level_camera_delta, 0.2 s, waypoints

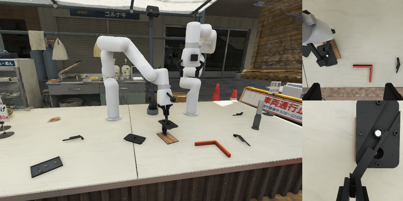R 105 357 926, 12 97 -23, -89 0 -46, 9. L 228 110 898, 0 100 0, 98 0 18, 89. Camera 491, 0 29 96, 100 -2 0

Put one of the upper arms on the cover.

R500502500501500500491 L500500500
